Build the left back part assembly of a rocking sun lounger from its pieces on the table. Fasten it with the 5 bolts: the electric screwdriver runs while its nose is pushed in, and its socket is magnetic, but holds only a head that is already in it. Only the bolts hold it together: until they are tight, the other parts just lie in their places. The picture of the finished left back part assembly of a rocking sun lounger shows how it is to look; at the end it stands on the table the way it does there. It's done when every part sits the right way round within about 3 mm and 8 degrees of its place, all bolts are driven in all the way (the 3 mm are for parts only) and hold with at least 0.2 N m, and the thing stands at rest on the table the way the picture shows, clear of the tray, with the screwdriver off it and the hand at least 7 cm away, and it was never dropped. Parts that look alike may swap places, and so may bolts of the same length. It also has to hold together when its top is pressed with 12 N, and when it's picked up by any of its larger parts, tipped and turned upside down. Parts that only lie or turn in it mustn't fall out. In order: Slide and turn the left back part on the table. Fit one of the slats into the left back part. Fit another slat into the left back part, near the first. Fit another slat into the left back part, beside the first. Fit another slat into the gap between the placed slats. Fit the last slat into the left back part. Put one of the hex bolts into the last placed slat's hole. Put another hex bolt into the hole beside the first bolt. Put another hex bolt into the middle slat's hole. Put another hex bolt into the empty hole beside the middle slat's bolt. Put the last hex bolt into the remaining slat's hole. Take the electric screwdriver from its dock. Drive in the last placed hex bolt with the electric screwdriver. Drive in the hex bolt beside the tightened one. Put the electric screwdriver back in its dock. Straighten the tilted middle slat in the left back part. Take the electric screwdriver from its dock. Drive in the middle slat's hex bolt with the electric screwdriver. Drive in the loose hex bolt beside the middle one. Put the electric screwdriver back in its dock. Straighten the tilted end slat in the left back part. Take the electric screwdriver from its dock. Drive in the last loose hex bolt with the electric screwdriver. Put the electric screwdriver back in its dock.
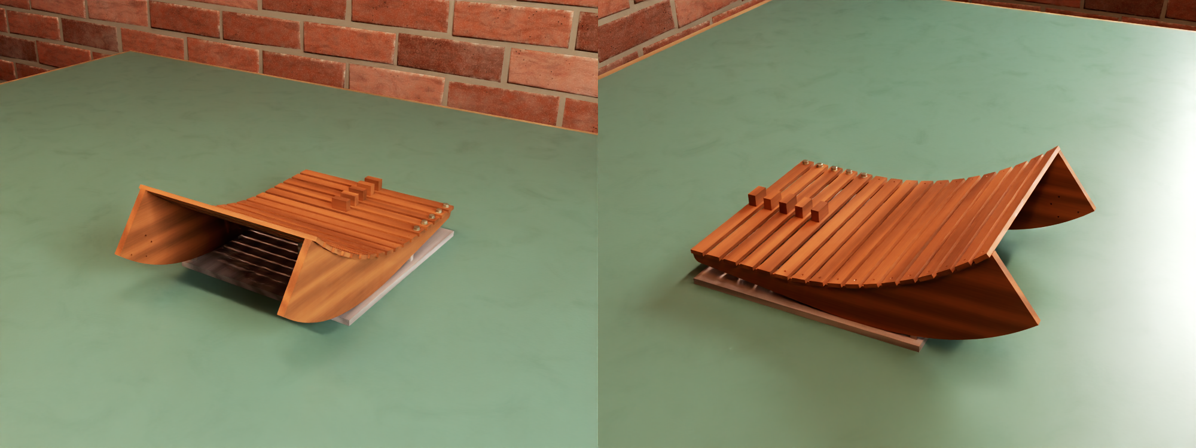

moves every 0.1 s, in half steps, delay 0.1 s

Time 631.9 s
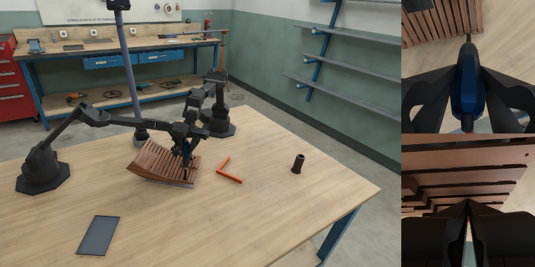C533 R493679463555583491522496597000 L488642428492598481594501466028

hold
hold
hold
hold
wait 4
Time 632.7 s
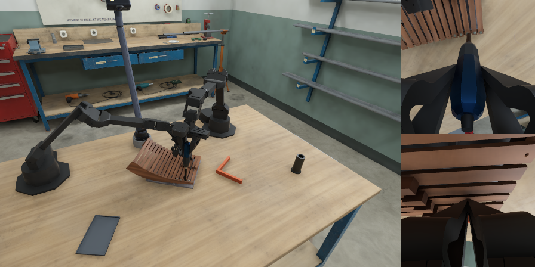C533 R493679463555583491522496597000 L488642428492598481594501466028

hold
hold
hold
L498470496492500503500
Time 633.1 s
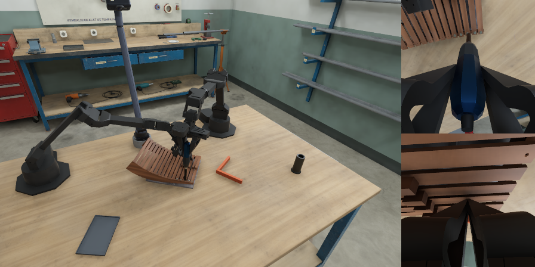C533 R493679463555583491522496597000 L488642428492598481594501466028

L496478496494500503500
L496480496496500504500
L496482498
L496482498
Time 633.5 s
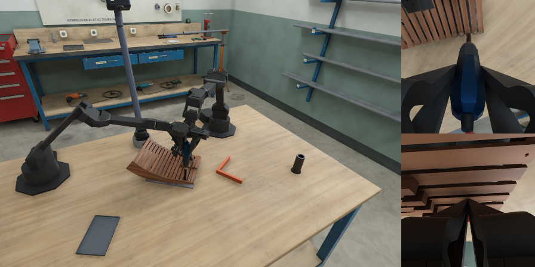C533 R493679463555583491522496597000 L488642428491598481594502466028

L496484500
L496484500498500502500
hold
hold
